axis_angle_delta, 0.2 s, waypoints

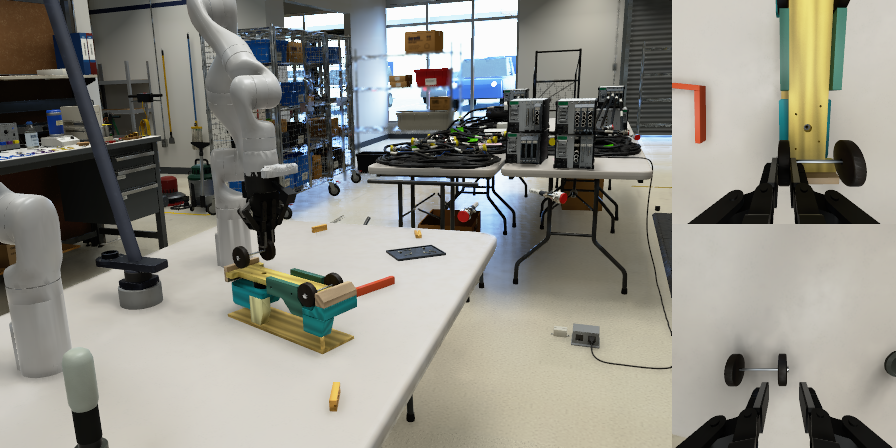R 261 -657 101, 0 0 -100, 96 29 0, 32. L 331 47 177, 0 0 -100, -36 -93 0, 11. Camera 990 -1062 509, -39 89 -24, 92 39 -4

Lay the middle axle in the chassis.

right position: 0.0 0.0 0.1; rotation: 0.04 -0.06 1.00 0.7
left position: 0.0 0.0 -1.5; gripper: 0.0
